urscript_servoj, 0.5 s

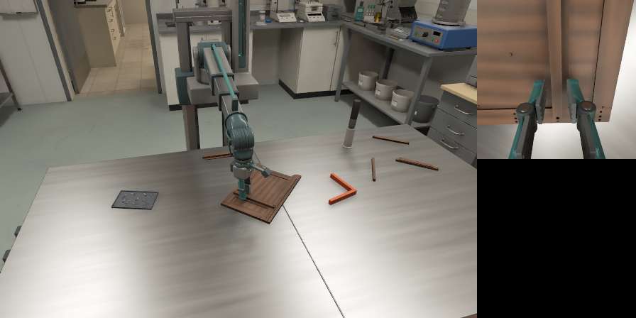R joints 2 81 114 116 3 -79 -49, 743 -9 30, 4 4 -100, 73 -68 0, 24. Torso joints 629. Base. Camera 1616 -252 773, -81 20 -55, 24 97 0
servoj([0.0280, 1.4217, 0.114, 0.116, 0.0437, -1.3778, -0.8552])
rq_move(191)
set_torso([0.629])
set_base([0.000, 0.000, 0.0000])

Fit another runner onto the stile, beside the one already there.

servoj([-0.0837, 1.4935, 0.113, 0.115, 0.0394, -1.4733, -1.1222])
rq_move(84)
